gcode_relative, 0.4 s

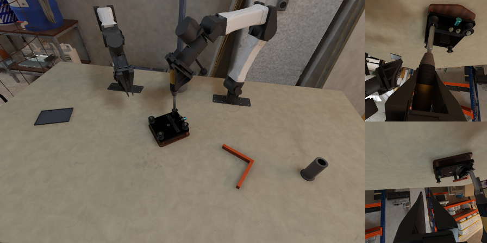R 263 -166 132, 63 45 -63, -59 81 -1, 16. L 253 34 194, 42 -58 -70, 81 58 0, 34. Camera 841 160 618, -68 -11 -73, -17 99 1

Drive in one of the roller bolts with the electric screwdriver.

T2 G91 G1 X2.4 Y-3.6 Z-2.2 A-0.3 B-0.2 C-0.2 S24.0
